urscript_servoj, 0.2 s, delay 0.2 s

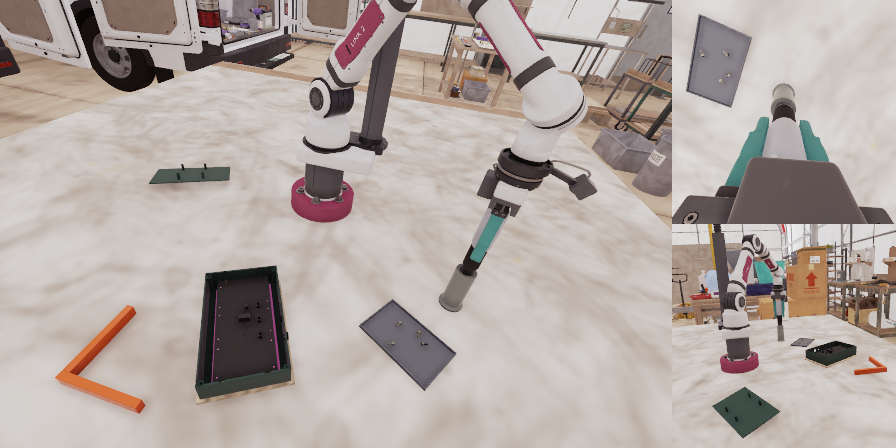R joints -55 29 96 -17 63 145, 242 344 916, 0 0 -100, -95 30 0, 35. Camera 697 155 1258, -78 -12 -62, -23 97 10
servoj([-0.9569, 0.5108, 1.6788, -0.2971, 1.1051, 2.5371])
rq_move(145)

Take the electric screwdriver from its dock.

servoj([-0.9537, 0.4198, 1.5735, -0.3755, 1.3447, 2.4542])
rq_move(255)
